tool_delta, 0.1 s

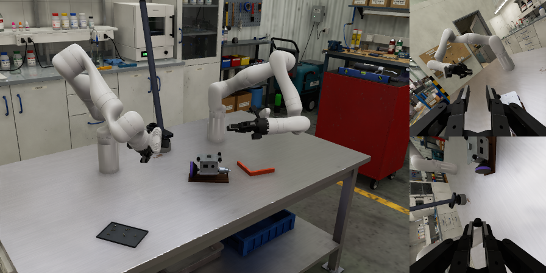R -193 591 1364, 10 59 80, -1 81 -59, 15. L 143 554 1550, -97 -2 -23, -20 55 81, 31. Camera 804, 1 36 93, 100 -4 0

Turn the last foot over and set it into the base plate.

R549477512509509493485 L506497496516512502500
